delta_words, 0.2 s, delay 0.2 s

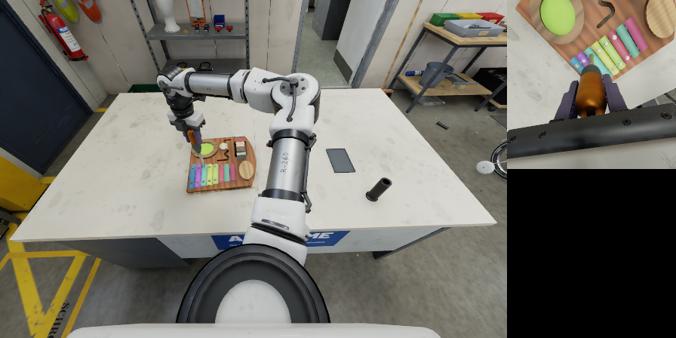R -222 485 517, 1 100 0, 94 -1 -34, 34. Base. Head 0 52. Camera 683, 0 79 62, 100 0 0

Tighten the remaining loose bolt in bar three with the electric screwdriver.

R left 1 down 6 tipaway 0 close 34 B500500500 E500500
